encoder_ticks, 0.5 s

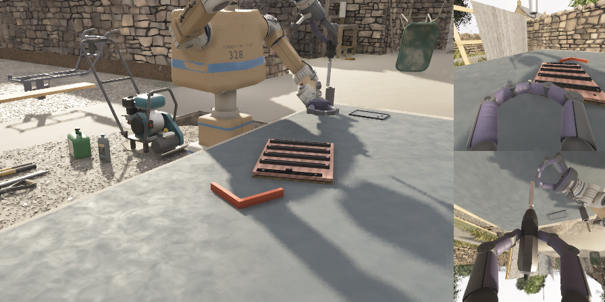R joints 121 29 -85 76 -72 24 -1, 527 -125 1100, 34 55 -77, -87 50 -3, 22, tips 0 -20 146, 0 19 145. L joints 44 11 -75 80 14 -7 133, 523 -101 854, 64 -76 -3, -76 -64 1, 0, tips 0 7 130, 0 -6 130. Torso joints 403. Base. Camera 1090 -1410 1196, -57 75 -33, 79 61 0
3426,2382,1079,2912,1231,2318,2037,22,0,-20,146,0,19,145,2549,2168,1191,2954,2207,1967,3558,0,0,7,130,0,-6,130,403,0,0,2048

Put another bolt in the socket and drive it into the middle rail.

3426,2383,1080,2913,1232,2318,2038,7,0,13,129,0,-25,116,2562,2109,1180,2870,2233,2002,3561,0,0,4,128,0,1,126,404,0,0,2048
